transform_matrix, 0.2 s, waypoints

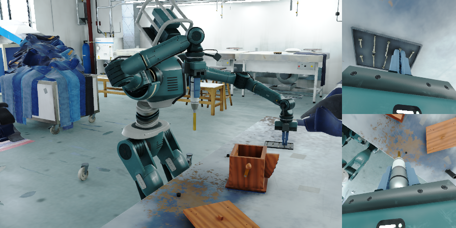R 400 -340 382, 0 0 -100, 76 -65 0, 32. L 563 353 15, 0 0 -100, 97 25 0, 2. Base. Camera 1020 -1482 623, -52 82 -24, 85 53 -2
right matrix: 0.645 0.764 -0.002 0.400 0.764 -0.645 -0.002 -0.340 -0.003 0.000 -1.000 0.382; gripper: 0.032
left matrix: -0.247 0.969 -0.004 0.563 0.969 0.247 -0.001 0.353 0.000 -0.004 -1.000 0.015; gripper: 0.002
base: 0.000 0.000 0.000

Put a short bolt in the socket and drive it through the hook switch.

right matrix: 0.645 0.764 -0.002 0.404 0.764 -0.645 -0.003 -0.326 -0.003 0.001 -1.000 0.383; gripper: 0.000
left matrix: -0.247 0.969 -0.003 0.563 0.969 0.247 -0.001 0.353 0.000 -0.003 -1.000 0.026; gripper: 0.005
